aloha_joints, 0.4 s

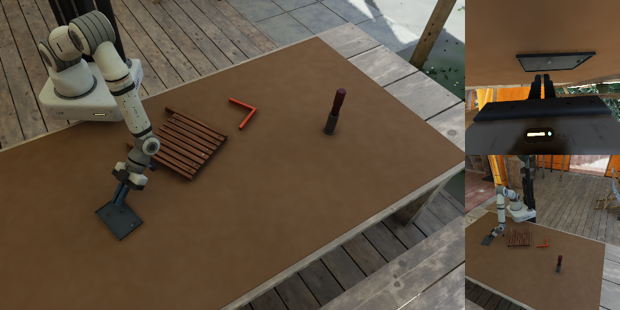R joints -48 51 113 -83 51 -21, 521 253 807, 64 -45 -62, 58 81 1, 6. Torso joints 495. Base. Camera 1133 662 1849, -62 -2 -78, -4 100 1
[-0.839, 0.883, 1.969, -1.456, 0.895, -0.360, 0.06, 0.495, 0.000, 0.000, 0.000]

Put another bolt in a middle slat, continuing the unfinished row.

[-0.896, 0.713, 2.112, -1.239, 0.643, -0.527, 0.00, 0.495, 0.000, 0.000, 0.000]
